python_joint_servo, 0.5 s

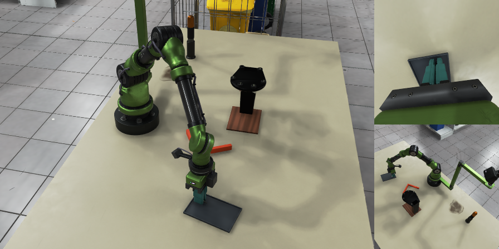R joints 38 42 -12 93 -3 54 -54, 318 -340 16, 0 0 -100, 26 96 0, 6. Camera 465 -1109 898, -19 77 -61, 97 23 -1
arm.servo_j([0.661, 0.730, -0.216, 1.628, -0.050, 0.935, -0.941])
arm.gripper.move(0.006)

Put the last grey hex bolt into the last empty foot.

arm.servo_j([0.657, 0.718, -0.219, 1.624, -0.063, 0.960, -0.946])
arm.gripper.move(0.003)
